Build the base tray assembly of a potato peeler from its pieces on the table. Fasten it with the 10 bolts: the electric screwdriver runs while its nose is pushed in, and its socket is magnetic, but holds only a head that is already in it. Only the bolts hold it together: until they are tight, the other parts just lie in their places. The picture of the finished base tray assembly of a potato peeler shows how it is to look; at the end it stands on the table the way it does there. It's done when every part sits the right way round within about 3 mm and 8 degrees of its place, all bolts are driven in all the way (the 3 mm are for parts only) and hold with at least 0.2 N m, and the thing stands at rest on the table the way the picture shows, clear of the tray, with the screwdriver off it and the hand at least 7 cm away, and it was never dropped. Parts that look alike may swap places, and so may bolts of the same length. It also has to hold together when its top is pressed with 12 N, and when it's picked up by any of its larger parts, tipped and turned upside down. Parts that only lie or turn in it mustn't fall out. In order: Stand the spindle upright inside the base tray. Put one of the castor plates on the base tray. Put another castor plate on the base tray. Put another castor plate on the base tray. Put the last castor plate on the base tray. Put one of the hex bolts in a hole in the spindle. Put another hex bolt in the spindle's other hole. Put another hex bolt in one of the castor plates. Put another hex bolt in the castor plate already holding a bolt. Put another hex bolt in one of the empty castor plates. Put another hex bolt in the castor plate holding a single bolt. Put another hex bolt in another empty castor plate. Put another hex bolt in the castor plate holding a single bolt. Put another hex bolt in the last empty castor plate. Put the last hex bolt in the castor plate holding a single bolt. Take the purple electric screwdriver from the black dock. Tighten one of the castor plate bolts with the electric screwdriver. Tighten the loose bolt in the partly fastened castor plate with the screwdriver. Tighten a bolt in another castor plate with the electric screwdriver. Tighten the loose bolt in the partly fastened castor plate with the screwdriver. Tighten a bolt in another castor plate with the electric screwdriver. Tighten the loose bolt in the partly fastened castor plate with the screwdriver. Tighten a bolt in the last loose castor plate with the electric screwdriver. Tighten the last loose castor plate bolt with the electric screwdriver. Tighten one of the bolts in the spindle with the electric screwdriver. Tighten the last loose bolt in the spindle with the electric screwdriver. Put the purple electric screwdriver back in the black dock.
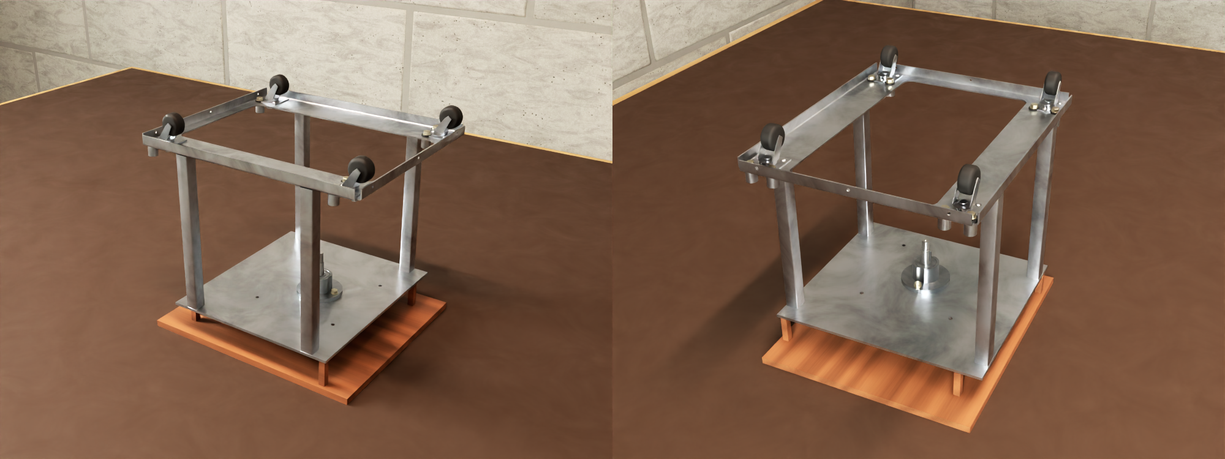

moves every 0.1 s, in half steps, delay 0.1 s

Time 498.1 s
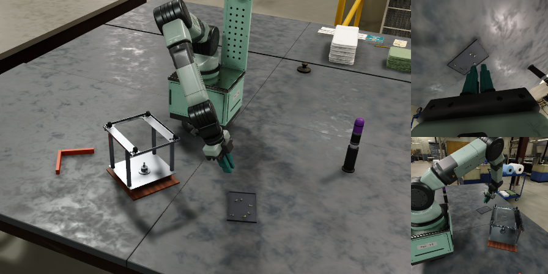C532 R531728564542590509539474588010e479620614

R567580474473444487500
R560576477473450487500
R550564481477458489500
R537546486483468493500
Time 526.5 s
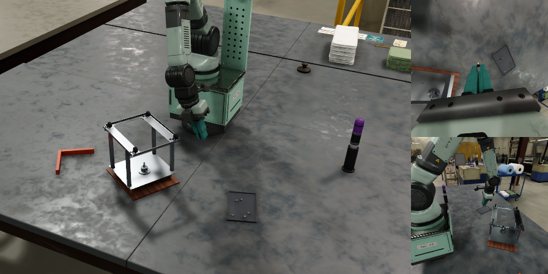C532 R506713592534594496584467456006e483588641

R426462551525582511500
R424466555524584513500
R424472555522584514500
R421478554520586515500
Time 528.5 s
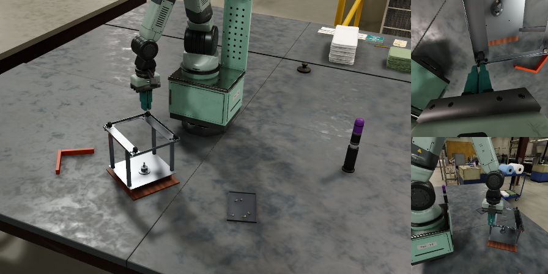C532 R454707629500600500419500442006e489579655

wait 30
R499502498
R499506498500500503500
R499508498496500505500
R500508500
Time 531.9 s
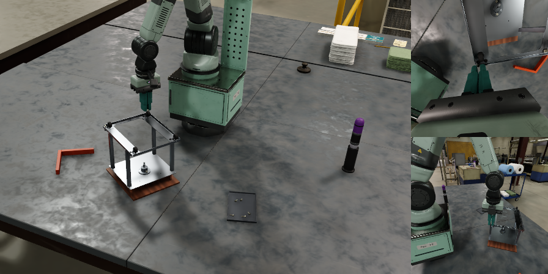C532 R454708629498600500419499442006e489579654

hold
R500504500
hold
R500502500
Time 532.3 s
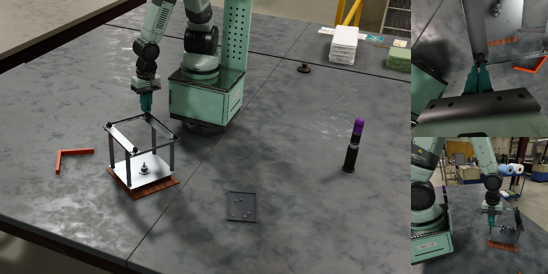C532 R454709628497600498419497442006e489580654

R500502500
hold
hold
R500502500
hold
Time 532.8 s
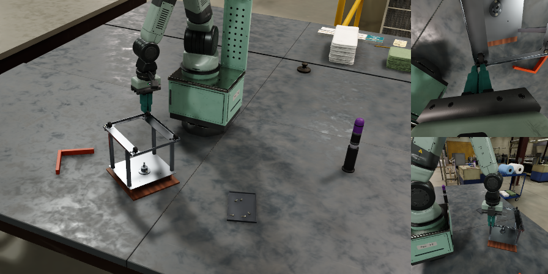C532 R454709628497600498419497442006e488580654

R500502500
R500502500
R500504500
hold
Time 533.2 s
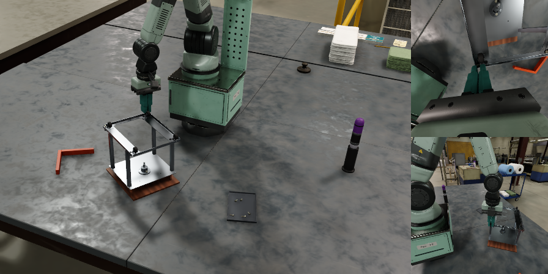C532 R454710629498600498419497442006e488580654

R500502500
hold
hold
hold
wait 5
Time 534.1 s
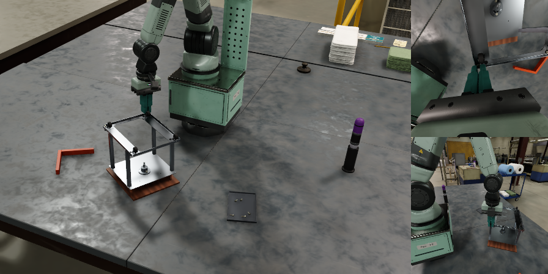C532 R454710629498600498419497442006e488580653

hold
hold
hold
hold
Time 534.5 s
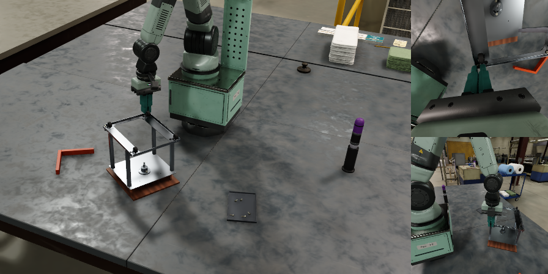C532 R454710629498600498419497442006e488580653

hold
hold
hold
hold
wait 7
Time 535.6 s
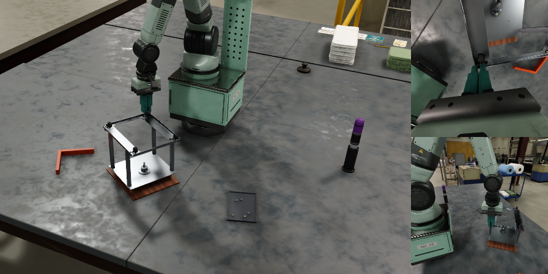C532 R454710629498600498419497442006e488580653

hold
hold
R500500500500500500504
hold
hold
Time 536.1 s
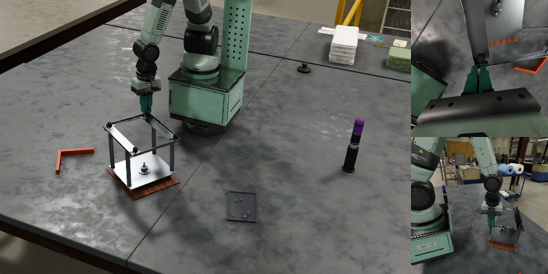C532 R454710629498600498419497442010e488580653

hold
hold
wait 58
R500498500
R500490500
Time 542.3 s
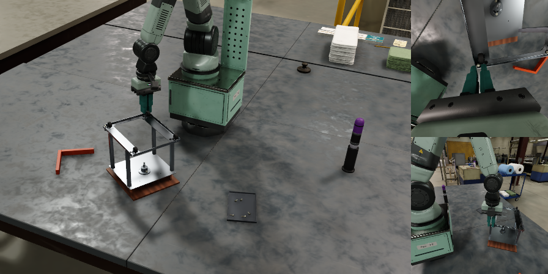C532 R454710629498600498419497442010e488580653

R502480499
R505470494501498502500
R514464485501496502500
R528464470502494503500
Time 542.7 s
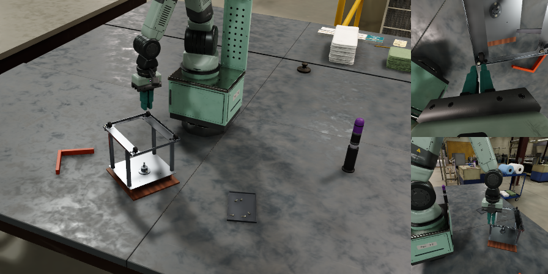C532 R455706628497600499419497441010e491578656

R545468456502492506500
R560480440503488508500
R567490432505486507500
R574496428505484507500
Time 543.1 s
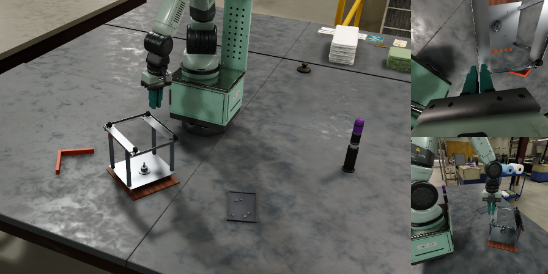C532 R465699617493600500424495435010e499577658

R574498428503484508500
R572500426504484509500
R574502428506484508500
R572502429505484507500
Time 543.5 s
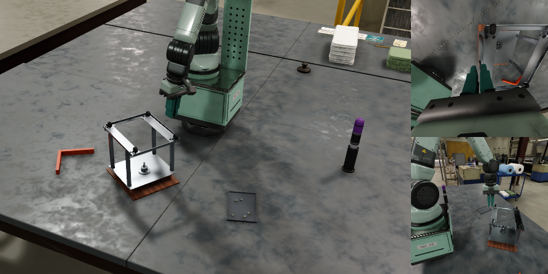C532 R478699604487599502431493428010e509580652

R574504428505484507500
R571510427505484507500
R568518429506486508500
R565530433505486507500
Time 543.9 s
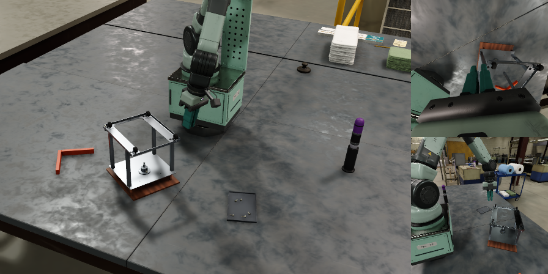C532 R495700587481598505441493419010e519586643

R562546439505486507500
R558560444505488507500
R556568445503488505500
R553568447503488505500
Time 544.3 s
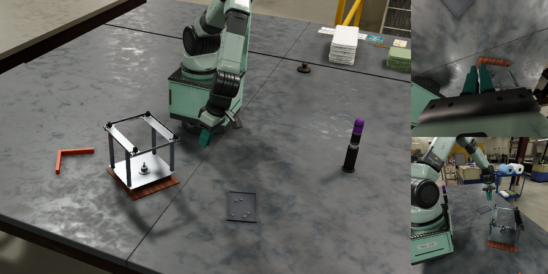C532 R508711574475597507449493414010e529598632

R554572444505490504500
R553572447505490504500
R555572446503488505500
R556572448503488505500
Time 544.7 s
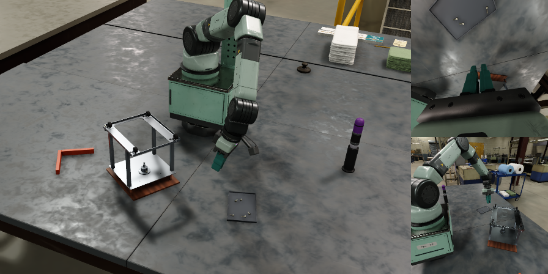C532 R518724564472596509455495411010e537615621

R555572446506488505500
R552572446506488505500
R552568446505490504500
R547562452503490505500
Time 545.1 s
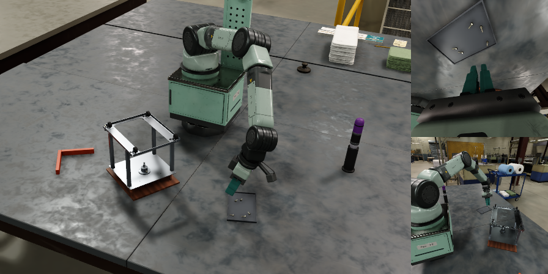C532 R531741551467594511465498406010e542637613

R540552459502492503500
R528538470501494502500
R516524478
R509510489500498500500
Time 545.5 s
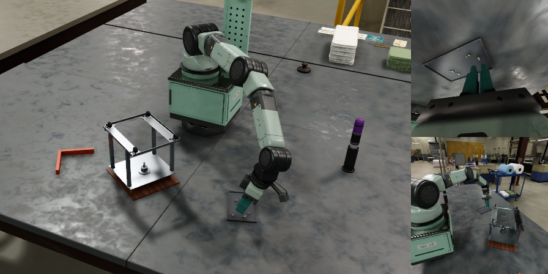C532 R538751544464593511469499405010e542659609

hold
hold
hold
hold
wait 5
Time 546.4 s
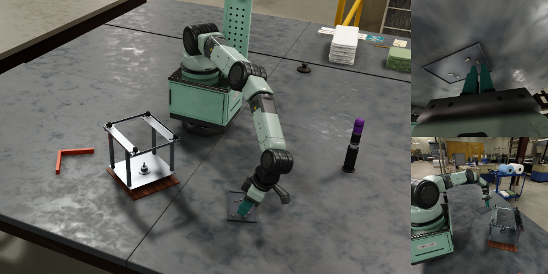C532 R539751543464593511470499405010e541663608

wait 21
R500502500500498500500
R500508500502492499500
R502512499502486499500
R502512499502484499500
R502510499500486500500
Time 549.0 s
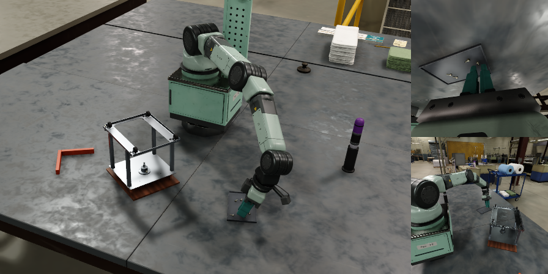C532 R539753543464593510475500403010e541663608

R500508500
hold
R500504500
R500502500
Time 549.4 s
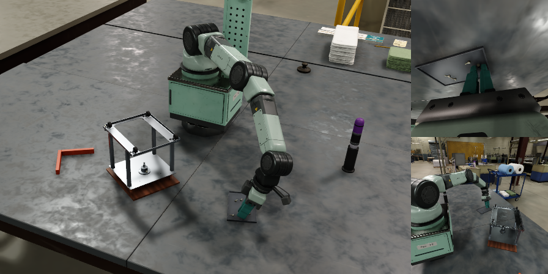C532 R539754543463593507481500402010e542663609

hold
R500502500
R500502500500500500497
R500500500500500500507
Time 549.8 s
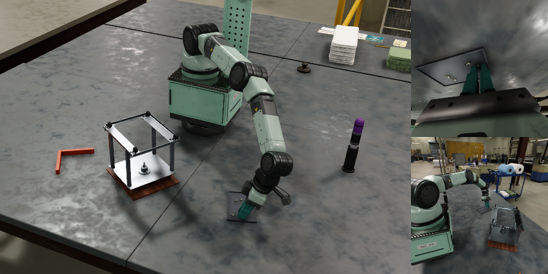C532 R539755543463593507481500402010e542664609

R500500500
R500500500500500500497
hold
hold
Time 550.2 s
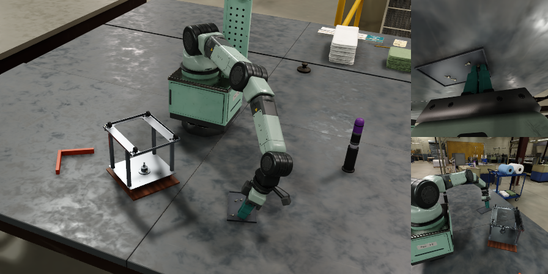C532 R539755543463593507481500402007e542664609

hold
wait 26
R500496500
R496492501499500496500
R490488503500498486500
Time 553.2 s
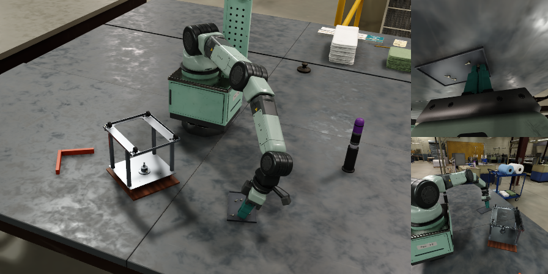C532 R539754543463593507481500402006e542663609

R478488504497496472500
R469490508496494461500
R463496510495492452500
R458502510493490446500
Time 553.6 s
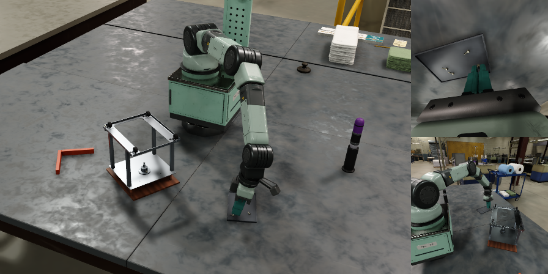C532 R534752544484599505485502401006e536649607

R458506510493490446500
R467506509492492454500
R477506506494496467500
R488508504498498480500
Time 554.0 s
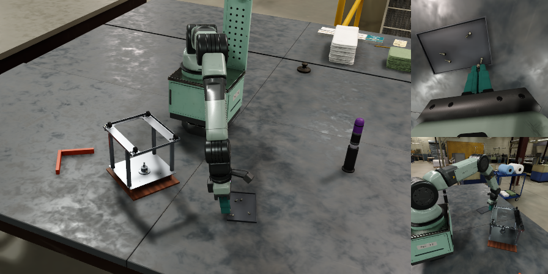C532 R527754546517599500491501400006e510638604

hold
hold
hold
hold
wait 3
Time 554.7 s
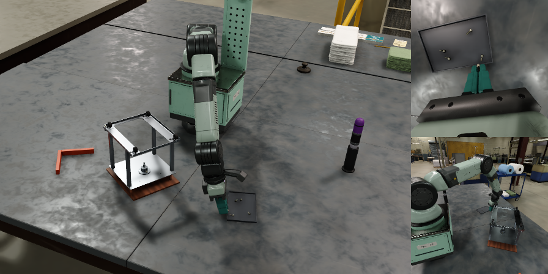C532 R525755546525597499492501400006e503639603

hold
hold
hold
R500500500
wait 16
R500502500
R497504500497498500500
R497504500
hold
R500502500
